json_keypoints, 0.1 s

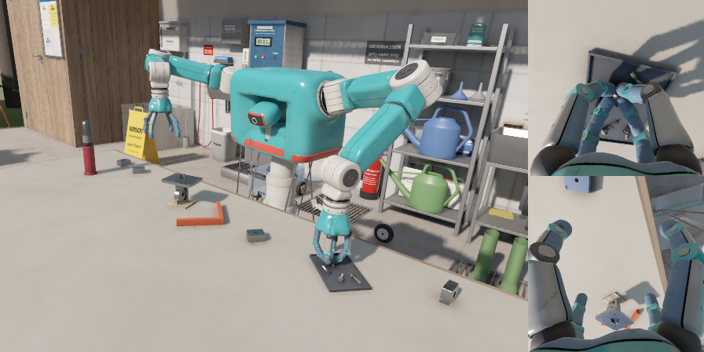R 394 -250 177, -1 0 -100, -51 86 1, 120, tips 0 -67 123, 67 0 124, 0 67 123, -67 0 123. L 378 533 17, 0 0 -100, -90 -44 0, 7, tips 0 10 122, 10 0 122, 0 -10 123, -10 0 122. Base. Camera 1041 986 470, -66 -69 -31, -73 68 6
{"right": {"points": [394.5, -250.4, 297.0, 429.4, -310.2, 176.5, 358.2, -189.3, 177.5], "thumb": [0.0, -66.7, 123.2], "index": [66.8, 0.0, 123.5], "middle": [0.0, 67.0, 123.3], "ring": [-66.6, 0.0, 123.4]}, "left": {"points": [377.8, 533.3, 137.2, 365.7, 527.2, 17.2, 389.6, 538.9, 17.2], "thumb": [0.0, 10.2, 122.3], "index": [9.8, 0.0, 122.5], "middle": [0.0, -9.9, 122.5], "ring": [-10.1, 0.0, 122.5]}, "base": [0.0, 0.0, 0.000]}

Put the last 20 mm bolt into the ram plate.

{"right": {"points": [394.0, -250.5, 297.3, 428.9, -310.2, 176.8, 357.9, -189.6, 177.9], "thumb": [0.0, -66.1, 123.1], "middle": [0.0, 67.3, 123.1], "ring": [-67.1, 0.0, 123.4]}, "left": {"points": [381.4, 521.3, 157.4, 370.6, 512.8, 37.7, 388.6, 521.5, 37.2], "thumb": [0.0, 6.5, 120.4], "index": [3.6, 0.0, 119.5], "middle": [0.0, -3.8, 119.5], "ring": [-3.8, 0.0, 119.5]}}
